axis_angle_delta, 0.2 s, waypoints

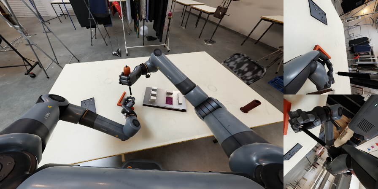R 528 151 249, 12 99 -10, -99 12 -8, 0, tips 38 57 106, 24 36 71, 6 35 70, -12 32 65. L 524 88 92, 95 -30 10, -30 -75 59, 0, tips 17 -40 107, 24 -49 109, 6 -44 70, -13 -41 63. Base. Camera 127 3 602, 64 2 -77, 4 -100 0

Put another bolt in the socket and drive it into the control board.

right position: 0.0 0.0 0.1; rotation: -1.00 0.08 0.03 0.4; thumb: -0.1 0.4 -0.2; index: 0.1 1.0 -1.4; middle: 0.1 1.0 -1.2; ring: -0.1 1.1 -1.3
left position: 0.0 0.0 0.0; thumb: 0.0 -0.1 0.0; index: 0.0 0.1 -0.1; middle: 0.0 0.0 -0.1; ring: 0.0 0.0 -0.1
base: 0.0 0.0 0.1
